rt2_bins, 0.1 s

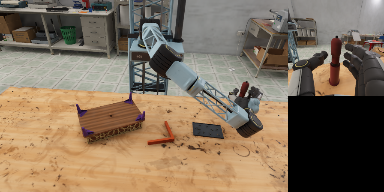R 435 547 139, -97 26 2, 26 97 0, 50, tips 0 -39 176, 30 35 178, 0 35 178, -30 35 178. Camera 1359 60 702, -83 -6 -56, -8 100 2

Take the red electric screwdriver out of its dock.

0 126 129 128 128 128 128 204 128 136 126 128 122 127 128 122 127 128 122 127
